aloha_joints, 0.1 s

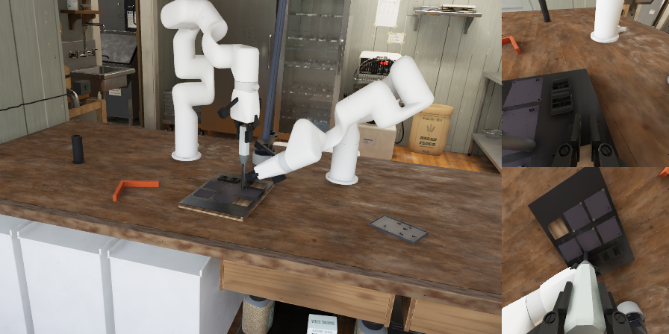R joints 45 -7 5 127 1 59 82, 334 2 214, 0 2 -100, -55 -84 -1, 34. L joints 128 -54 -104 159 46 7 -137, 266 22 42, -26 -80 -54, -95 31 0, 12. Camera 1652 373 604, -91 -24 -35, -27 96 5
[2.239, -0.946, -1.807, 2.769, 0.803, 0.125, -2.392, 0.13, 0.780, -0.124, 0.095, 2.221, 0.022, 1.030, 1.440, 0.38]

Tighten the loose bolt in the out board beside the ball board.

[2.246, -0.950, -1.813, 2.768, 0.803, 0.118, -2.393, 0.13, 0.779, -0.126, 0.097, 2.191, 0.015, 1.070, 1.445, 0.00]
